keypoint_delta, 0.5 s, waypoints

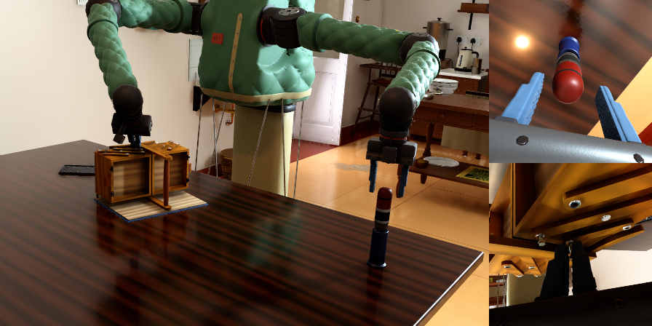R -314 448 1755, 0 77 64, -100 -2 2, 6. L 371 430 1356, 0 100 0, 93 0 -38, 59. Camera 631, 1 27 96, 100 -5 0

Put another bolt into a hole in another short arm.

R499502500495500499507500499 L500500500
